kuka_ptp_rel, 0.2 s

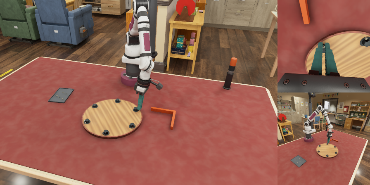R joints -26 36 115 -22 35 125, 331 133 40, 2 -11 -99, 99 -12 4, 6. Camera 1225 368 724, -81 -22 -54, -27 96 1

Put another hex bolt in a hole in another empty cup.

PTP_REL {A1 0.00, A2 0.57, A3 -0.02, A4 -0.05, A5 -0.63, A6 0.42}
GRIP(0.0)
